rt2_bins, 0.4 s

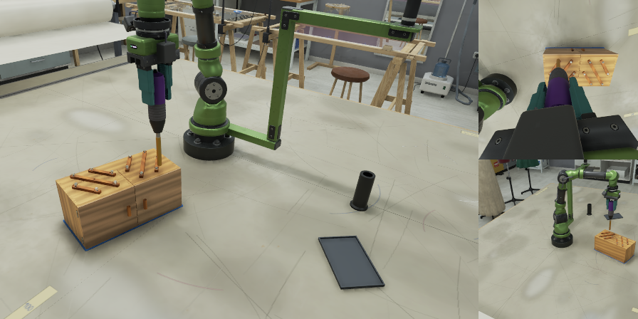R 341 100 1068, 1 2 -100, 100 -9 1, 37. Camera 879 607 1348, -75 -42 -51, -52 85 6

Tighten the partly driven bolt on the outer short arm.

0 128 125 127 128 128 128 182
